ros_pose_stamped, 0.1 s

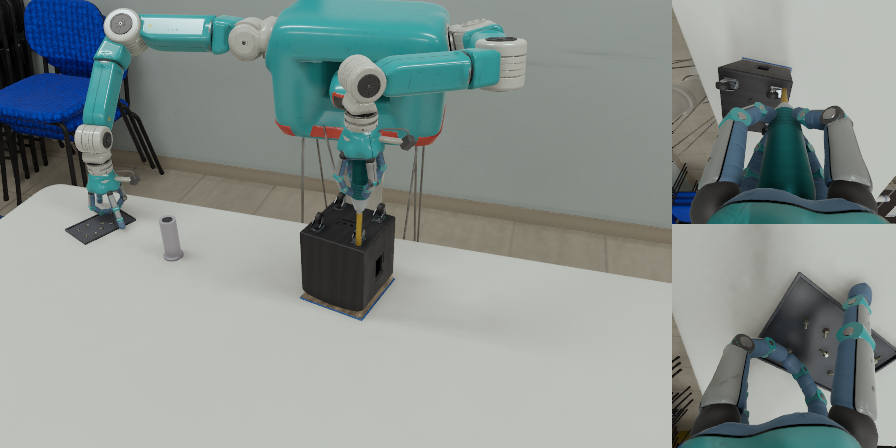R 267 -622 770, 0 -1 -100, 74 -67 1, 0, tips 0 -5 111, 84 0 118, 0 6 111, -78 0 121. L 519 85 1066, 0 0 -100, 78 62 0, 26, tips 0 20 122, 20 0 122, 0 -20 122, -21 0 122. Base. Camera 1589 264 1693, -82 -17 -55, -20 98 -1
right_pose: {position: {x: 0.2671, y: -0.6216, z: 0.7703}, orientation: {x: 0.913, y: 0.408, z: 0.001, w: 0.003}}
right_gripper: {position: 0.0000}
right_thumb: {thumb_x: 0.0000, thumb_y: -0.0049, thumb_z: 0.1109}
right_index: {index_x: 0.0836, index_y: 0.0000, index_z: 0.1184}
right_middle: {middle_x: 0.0000, middle_y: 0.0059, middle_z: 0.1111}
right_ring: {ring_x: -0.0778, ring_y: 0.0000, ring_z: 0.1207}
left_pose: {position: {x: 0.5190, y: 0.0849, z: 1.0658}, orientation: {x: 0.436, y: 0.900, z: 0.001, w: 0.001}}
left_gripper: {position: 0.0265}
left_thumb: {thumb_x: 0.0000, thumb_y: 0.0200, thumb_z: 0.1219}
left_index: {index_x: 0.0196, index_y: 0.0000, index_z: 0.1220}
left_middle: {middle_x: 0.0000, middle_y: -0.0199, middle_z: 0.1222}
left_ring: {ring_x: -0.0209, ring_y: 0.0000, ring_z: 0.1217}
base: {forward: 0.0000, left: 0.0000, turn_left: 0.000}

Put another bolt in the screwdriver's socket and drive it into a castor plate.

right_pose: {position: {x: 0.2678, y: -0.6216, z: 0.7703}, orientation: {x: 0.913, y: 0.409, z: 0.000, w: 0.004}}
right_thumb: {thumb_x: 0.0000, thumb_y: 0.0021, thumb_z: 0.1049}
right_index: {index_x: 0.0846, index_y: 0.0000, index_z: 0.1181}
right_middle: {middle_x: 0.0000, middle_y: -0.0058, middle_z: 0.1020}
right_ring: {ring_x: -0.0756, ring_y: 0.0000, ring_z: 0.1218}
left_pose: {position: {x: 0.5194, y: 0.0857, z: 1.0599}, orientation: {x: 0.436, y: 0.900, z: 0.001, w: -0.001}}
left_gripper: {position: 0.0119}
left_thumb: {thumb_x: -0.0010, thumb_y: -0.0100, thumb_z: 0.1014}
left_index: {index_x: -0.0194, index_y: 0.0050, index_z: 0.0890}
left_middle: {middle_x: -0.0040, middle_y: 0.0181, middle_z: 0.0929}
left_ring: {ring_x: 0.0201, ring_y: 0.0050, ring_z: 0.0868}
base: {forward: -0.0002, left: 0.0000, turn_left: 0.000}
